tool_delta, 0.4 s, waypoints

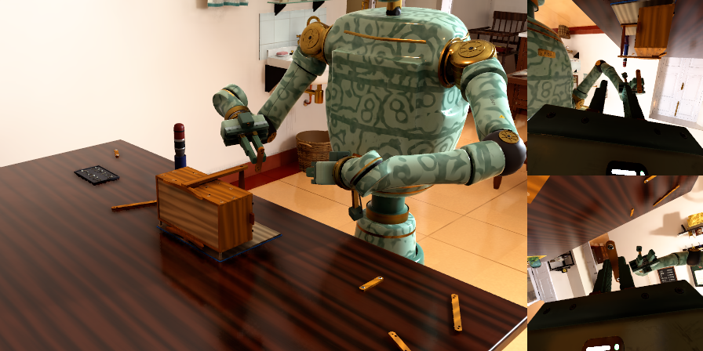R -9 479 1376, 36 45 -82, 93 -7 37, 13. L 127 476 1267, -38 32 87, -93 -12 -36, 28. Base. Camera 757, 0 36 93, 100 -1 0

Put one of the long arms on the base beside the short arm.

R540478483506552509487 L564428465508537515499 B500500500
